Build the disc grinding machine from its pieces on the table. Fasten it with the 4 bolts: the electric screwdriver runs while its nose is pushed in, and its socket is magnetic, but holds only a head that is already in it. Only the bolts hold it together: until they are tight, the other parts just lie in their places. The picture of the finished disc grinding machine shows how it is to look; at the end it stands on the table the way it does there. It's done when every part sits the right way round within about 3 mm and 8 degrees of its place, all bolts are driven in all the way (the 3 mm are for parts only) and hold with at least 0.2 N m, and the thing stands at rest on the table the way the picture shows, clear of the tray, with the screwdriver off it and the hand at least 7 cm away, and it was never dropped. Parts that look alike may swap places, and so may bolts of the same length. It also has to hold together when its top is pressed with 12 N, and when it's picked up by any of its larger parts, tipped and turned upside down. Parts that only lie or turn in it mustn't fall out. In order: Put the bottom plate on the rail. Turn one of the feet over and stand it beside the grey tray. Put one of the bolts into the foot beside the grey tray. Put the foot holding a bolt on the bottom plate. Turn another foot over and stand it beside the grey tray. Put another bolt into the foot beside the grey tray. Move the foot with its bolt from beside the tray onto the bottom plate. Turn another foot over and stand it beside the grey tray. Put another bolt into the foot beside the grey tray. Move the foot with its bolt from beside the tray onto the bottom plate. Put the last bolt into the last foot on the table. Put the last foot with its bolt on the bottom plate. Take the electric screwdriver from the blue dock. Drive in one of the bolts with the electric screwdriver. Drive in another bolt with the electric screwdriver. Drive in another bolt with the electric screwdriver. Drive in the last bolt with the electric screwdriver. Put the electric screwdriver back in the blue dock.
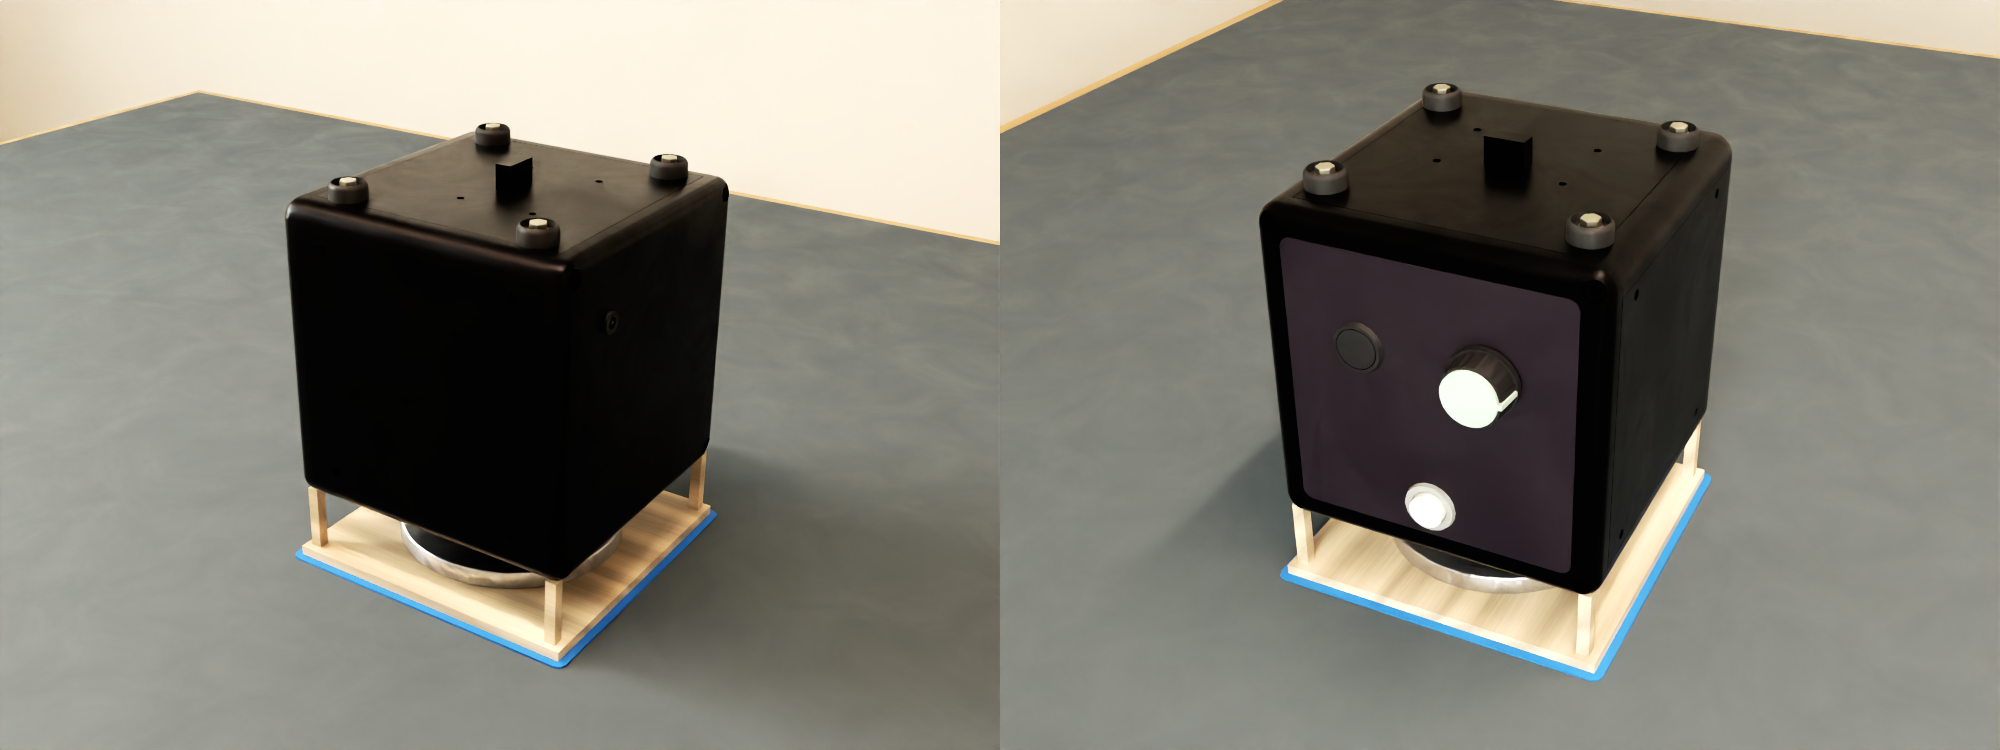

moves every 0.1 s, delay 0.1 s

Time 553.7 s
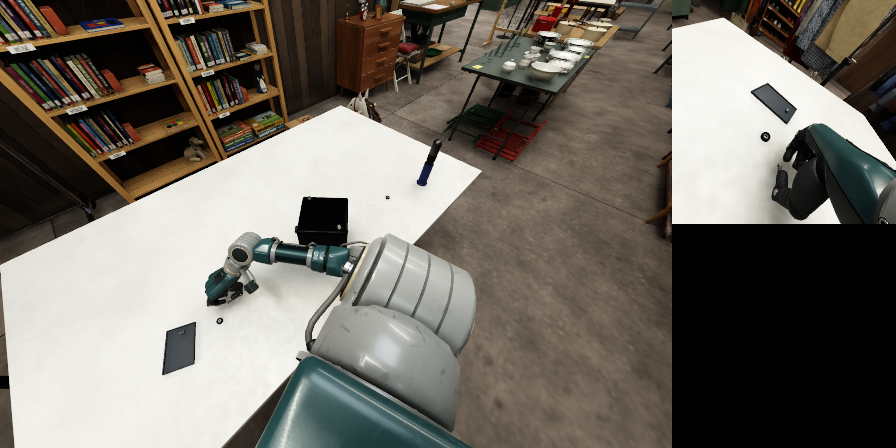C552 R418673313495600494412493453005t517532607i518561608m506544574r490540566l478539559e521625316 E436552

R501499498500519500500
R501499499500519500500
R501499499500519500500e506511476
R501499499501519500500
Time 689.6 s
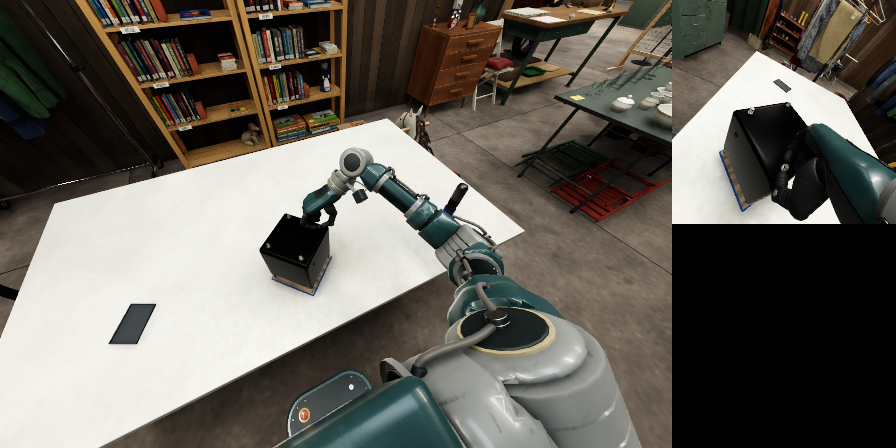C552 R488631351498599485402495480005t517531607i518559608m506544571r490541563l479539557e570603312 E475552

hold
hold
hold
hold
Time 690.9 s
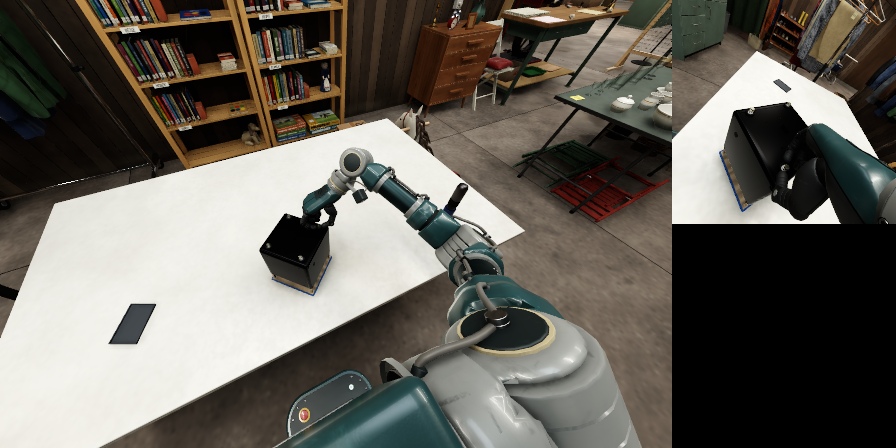C552 R488631351498599485402495480005t517531607i518559608m506544571r490541563l479539557e570603312 E475552

hold
hold
hold
hold
hold
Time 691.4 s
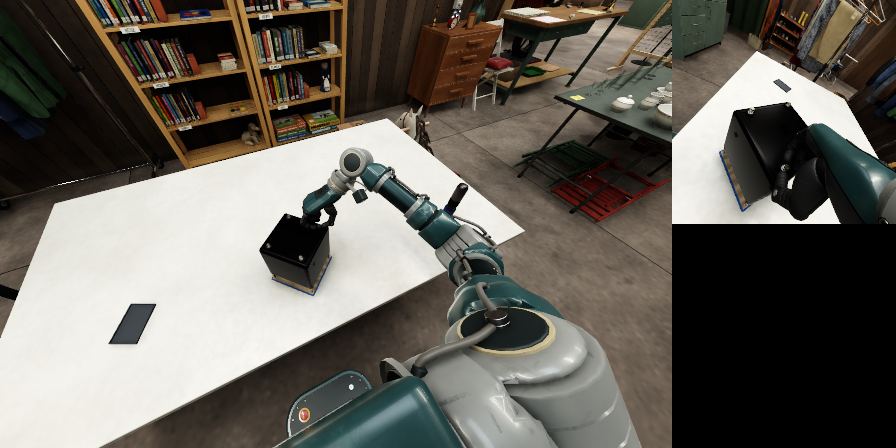C552 R488631351498599485402495480005t517531607i518559608m506544571r490541563l479539557e570603312 E475552

hold
hold
hold
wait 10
Rt500501499i500498500
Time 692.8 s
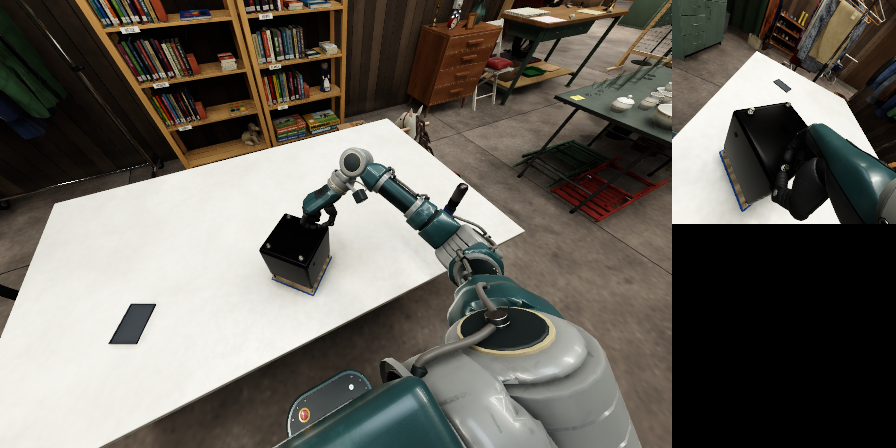C552 R488631351498599485402495480005t517531607i518559608m506544571r490541563l479539557e570603312 E475552

Ri500499500
Rt500499500i500501500
Rt500498500
Rt500497500i500502499
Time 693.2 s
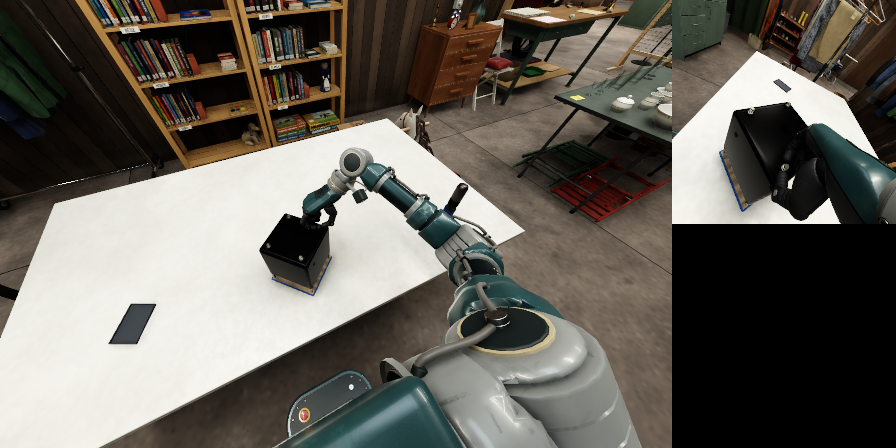C552 R488631351498599485402495480005t517531606i518560608m506544571r490541563l479539557e570603312 E475552

Rt500494501i499507500m500500501r500500501l500500501
Rt500496500i499507500m500500502r500500502
Rt500498500m500500503l500500502
hold
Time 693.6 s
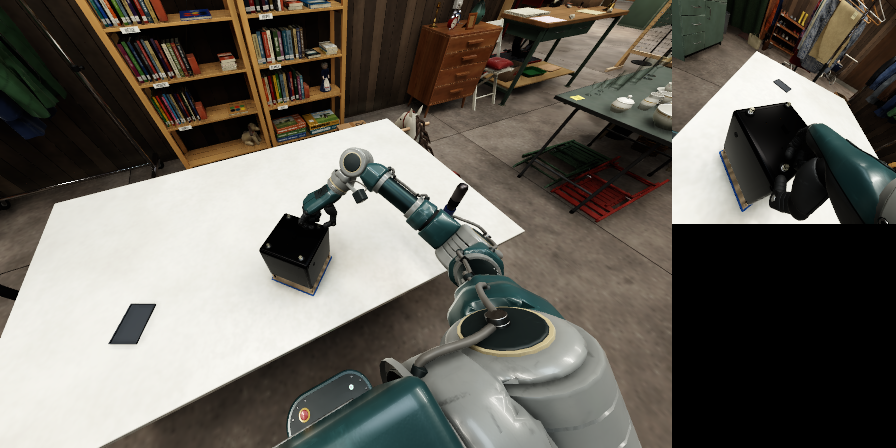C552 R488631351498599485402495480014t517526607i517566608m506544572r490540565l479539558e570603312 E475552

Rr500500501
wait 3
R500495499
R500490499
R499487499
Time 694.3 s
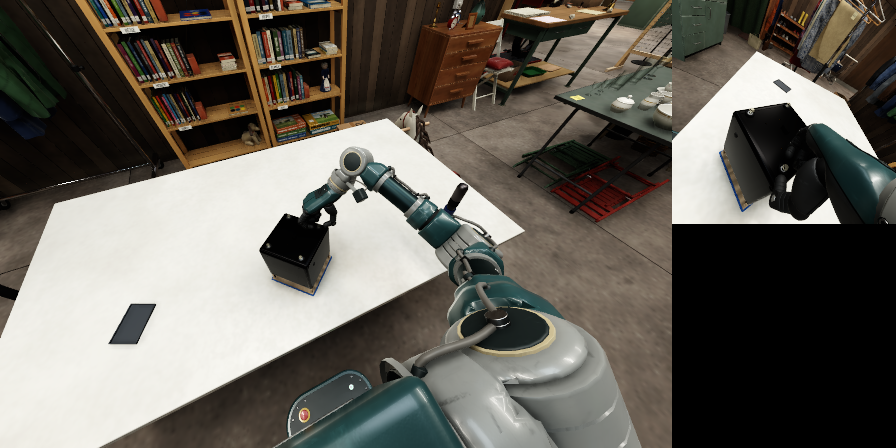C552 R489631351498599485402495480014t517526607i517567608m506544574r490541566l479539559e570602313 E475552

R499487499
R499490499
R500494498
hold
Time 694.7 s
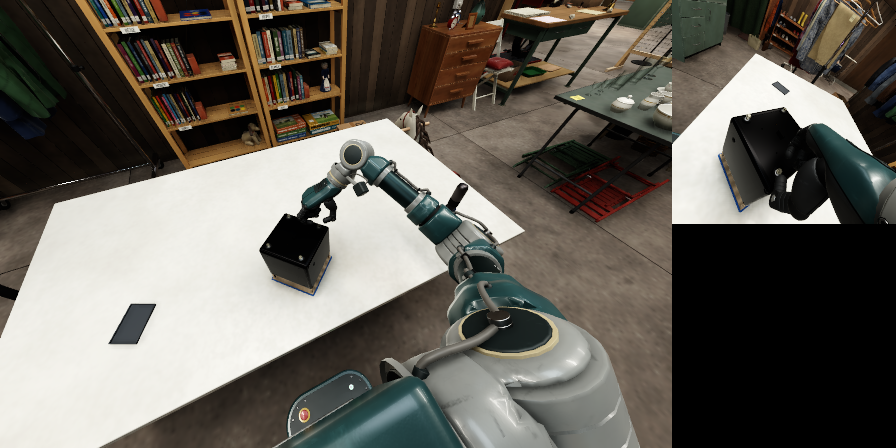C552 R488626351498599485402495480014t517526607i517567608m506544574r490541566l479539559e570601314 E475552

hold
hold
hold
R499499499
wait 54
R500494498
R500487498
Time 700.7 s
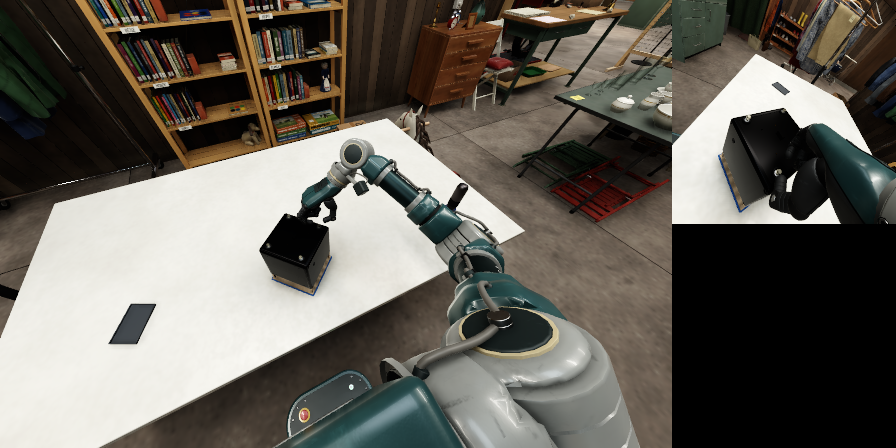C552 R488625351498599485402495480014t517526607i517567608m506544574r490541566l479539559e570601314 E475552

R499480499
R499477499
R499479498
R500483498
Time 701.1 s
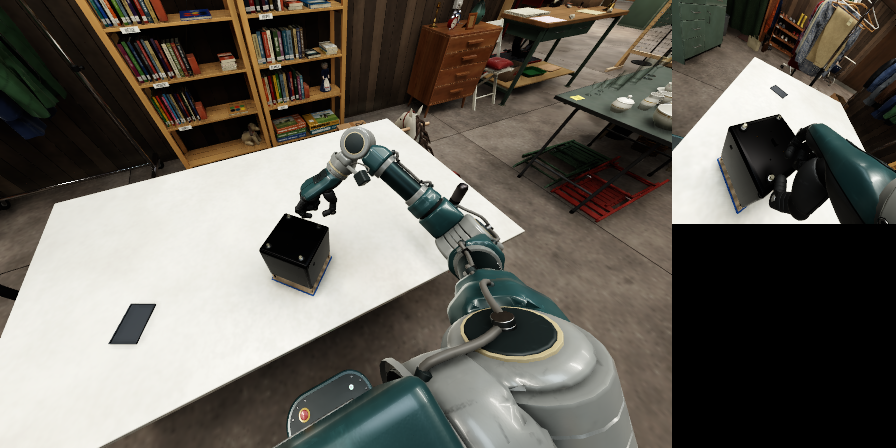C552 R488618351498599485402495480014t517526607i517567608m506544574r490541566l479539559e570598316 E475552

R500489498
R500493499
hold
hold
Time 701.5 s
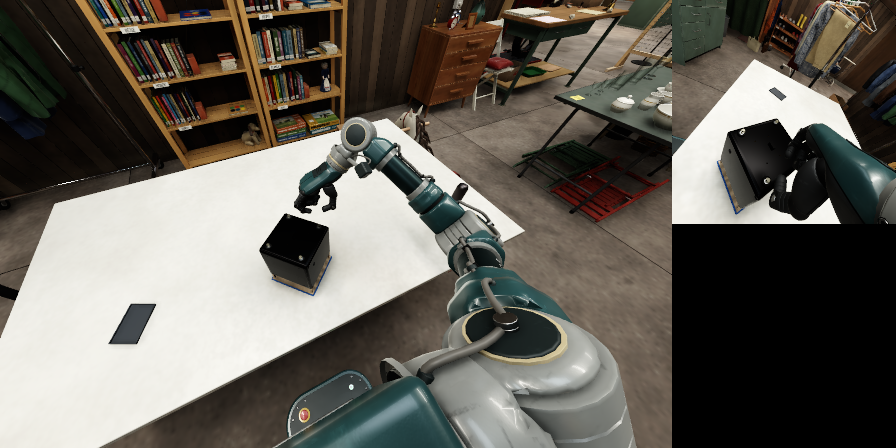C552 R488613351498599485402495480014t517526607i517567608m506544574r490541566l479539559e570597317 E475552

hold
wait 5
R500501501501501500500
R502504505502504500500
R504507510504506499500
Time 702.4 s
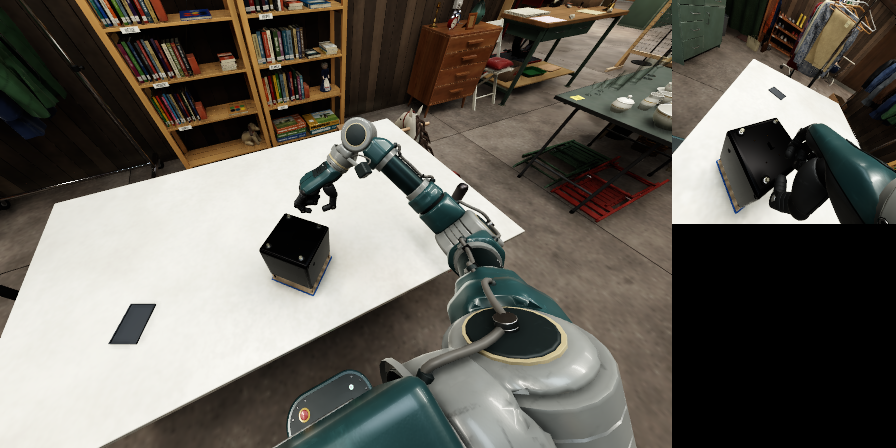C552 R489613352498599486402495481014t517526607i517567608m506544574r490541566l479539559e570597317 E475552

R507509515506508499500e506504495
R509512519509511499500
R513515523511513498500e510506490
R517515528512514497500
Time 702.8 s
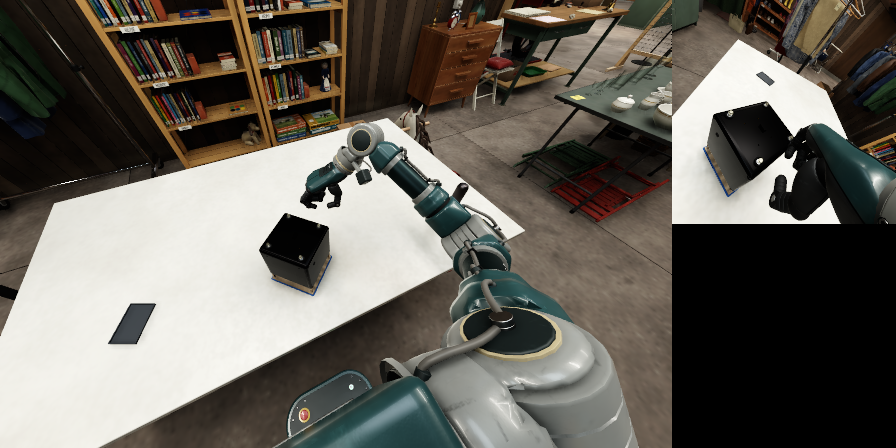C552 R492618360498600496400498494014t517526607i517567608m506544574r490541566l479539559e573598315 E475552

R523516532514516497500e511507487
R529515536517517496500
R534513537520517495500e515507483
R541509539522517494500e516507482
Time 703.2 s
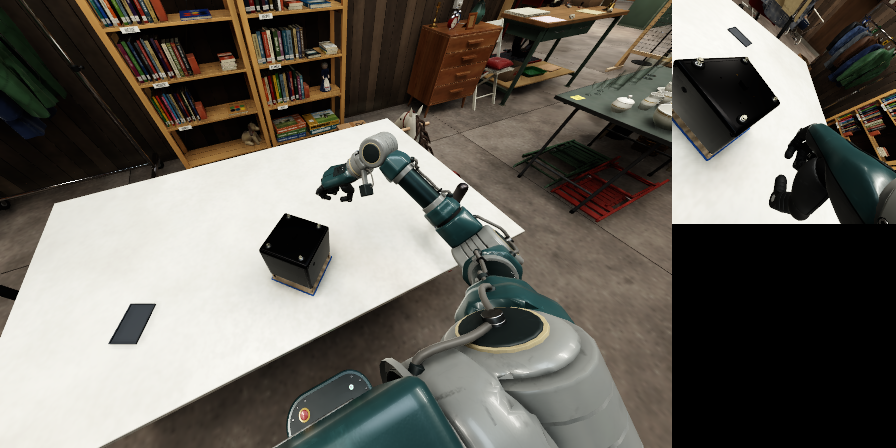C552 R503625375505598517402502518014t517526607i517568608m506544574r490541566l479539559e578600310 E475552

R546506539524517493500
R552500538526516491500e519503480
R556493536528514489500
R557488531529511487500e519501478
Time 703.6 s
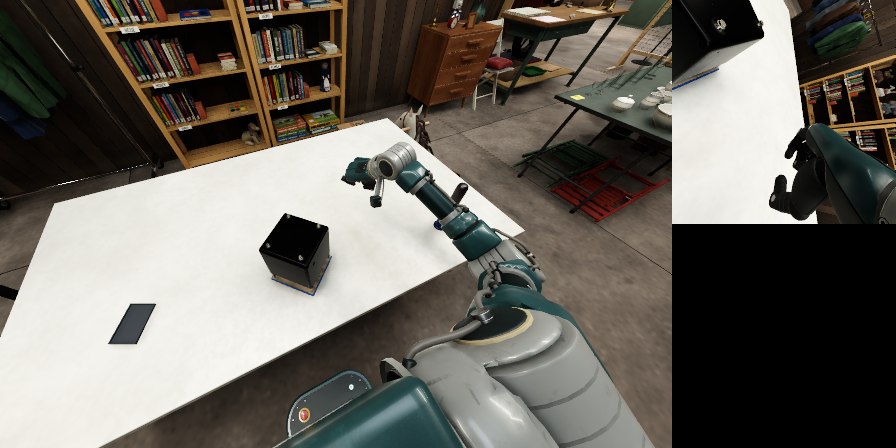C552 R524626393522586547409502541014t517526607i517568608m506544574r490541566l479539559e585602302 E475552

R555485525530508485500
R550484517529505483500e520497477
R543482512528502483500e521494478
R537478510528499486500e519495478
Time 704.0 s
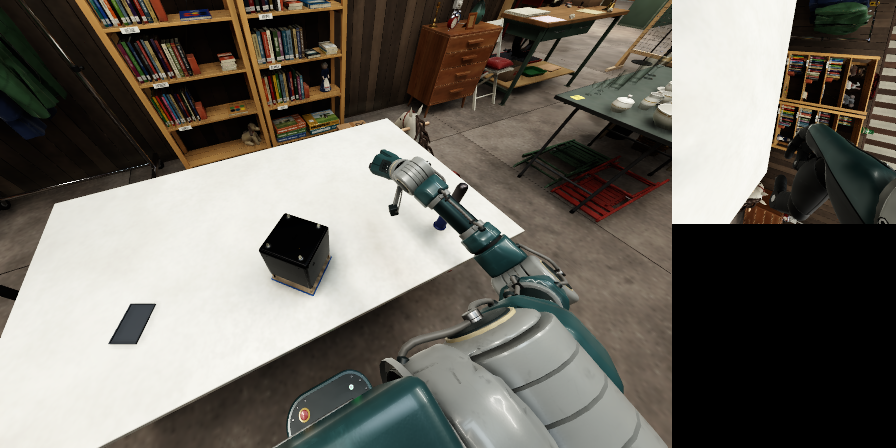C552 R545620404542558570414501550014t517526607i517568608m506544574r490541566l479539559e593601293 E475552

R533474509528496491500e514499477
R532471508526494495500e510502478
R533471506523493499500
R534474501520492500500
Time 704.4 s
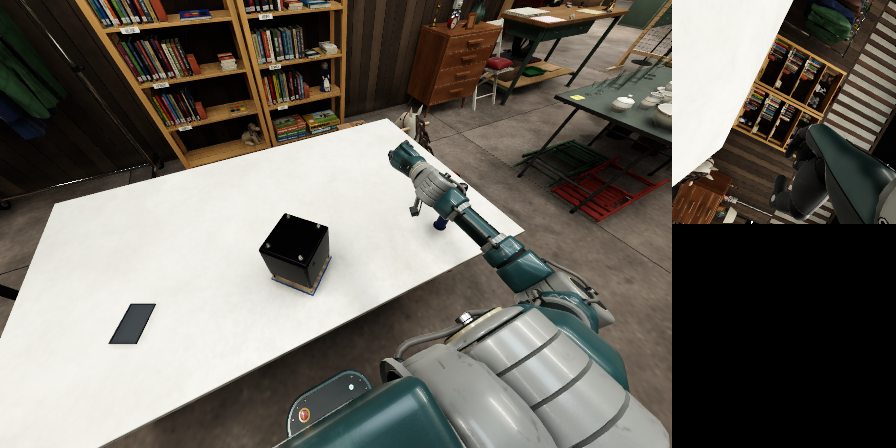C552 R560608409544520587411494546014t517526607i517568608m506544574r490541566l479539559e600600284 E475552

R535479495516491499500
R534486490513490497500e504504481
R533492485509490496500e502505481
R532501481505490494500
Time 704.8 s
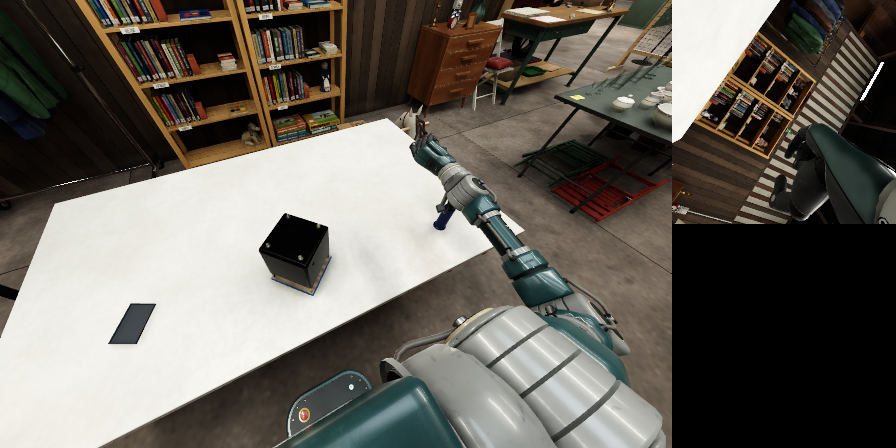C552 R576598408529496595405487529014t517526607i517568608m506544574r490540566l479539559e601602275 E475552

R531506479502491493500e501504482
R529510477500491493500e501505483
R528514475497492493500e501504484
R527515475495493493500e502502485
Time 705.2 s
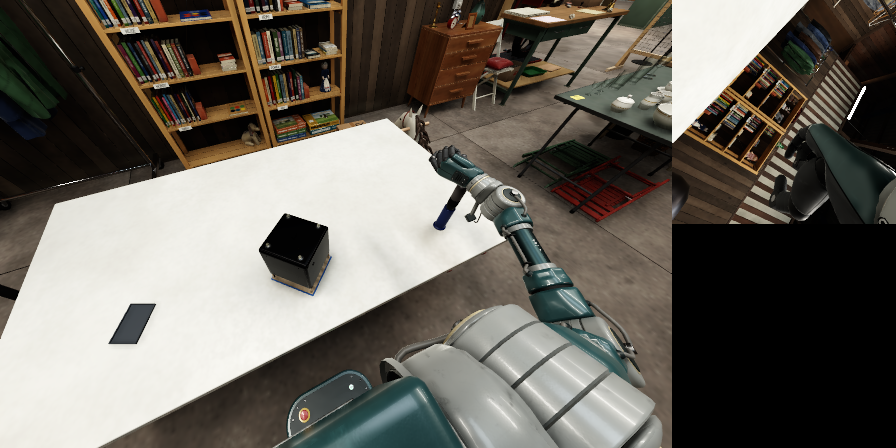C552 R587600400517492598402494516014t517526607i517568608m506544574r490540566l479539559e602604267 E475552

R525516475493494494500e501500487
R522516476493494495500e501500489
R520516477493495496500e501499491
R518514479493496496500e502499492
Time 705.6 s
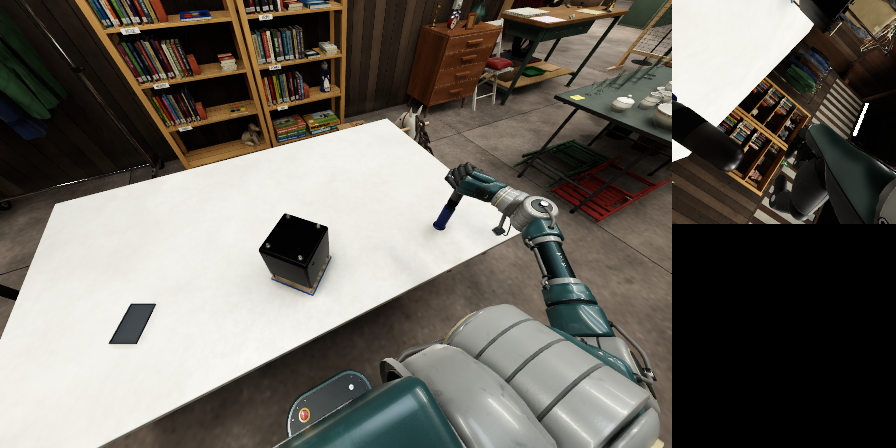C552 R598609389505501600400505505014t517526607i517568608m506544574r490540566l479539559e603604260 E475552

R514511482494497497500
R511509486495498498500e501500496
R508507490496499498500
R504503494
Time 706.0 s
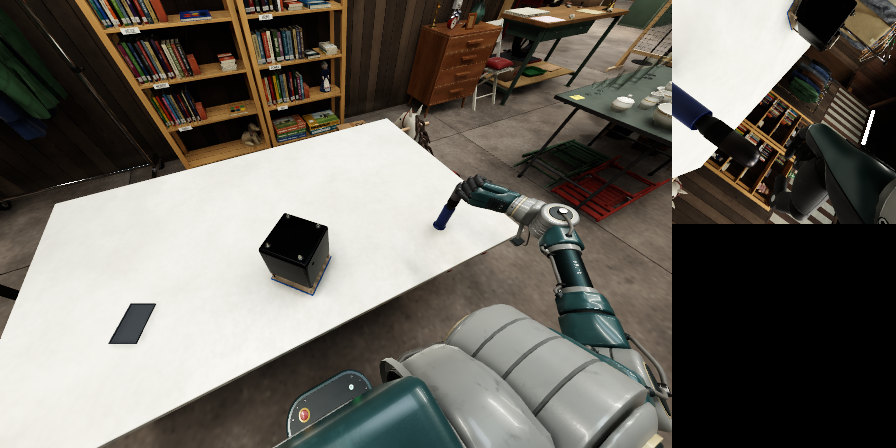C552 R604614382502509600400510501014t517526607i517568608m506544574r490540566l479539559e604604257 E475552

hold
hold
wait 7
R499503499
R499510499
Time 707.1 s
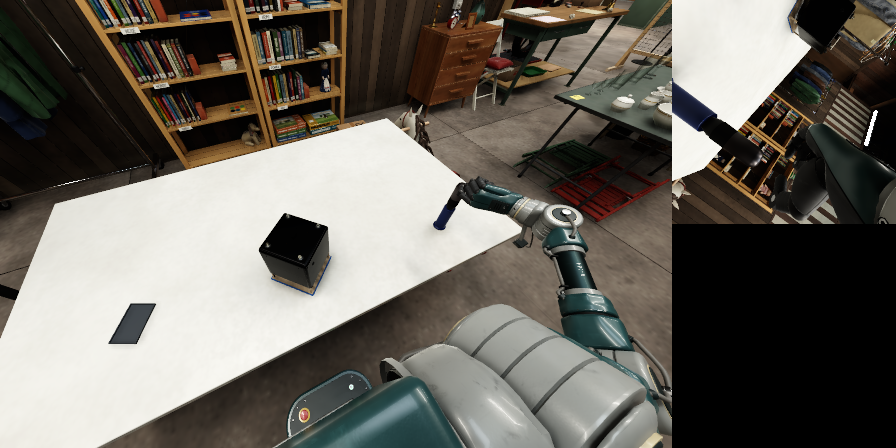C552 R605614381502510599401510501014t517526607i517568608m506544574r490540566l479539559e604603256 E475552

R499520499
R499529499
R499533499499500500500
R498533499
